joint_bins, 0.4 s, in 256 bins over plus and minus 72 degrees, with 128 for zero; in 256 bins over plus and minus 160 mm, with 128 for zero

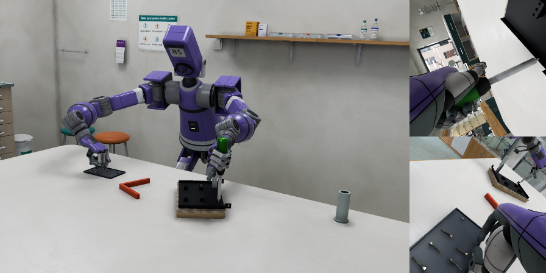R joints 109 37 -72 56 113 -78 -76, 619 -195 792, 0 3 -100, 3 100 3, 4, tips 17 34 106, 18 61 108, 7 44 74, -10 40 66. L joints 108 36 -56 47 31 -31 -48, 830 421 934, 60 73 -34, -75 66 9, 0, tips 65 -95 79, 21 -30 71, 5 -28 60, -11 -25 55. Torso joints 293. Base. Camera 2004 725 1324, -92 -31 -23, -33 94 4

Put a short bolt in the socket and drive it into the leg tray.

128 128 128 128 128 128 128 10 128 128 128 128 128 128 128 128 128 128 128 128 127 127 128 124 128 131 127 0 128 128 128 128 128 128 128 128 128 128 128 128 128 128 128 128
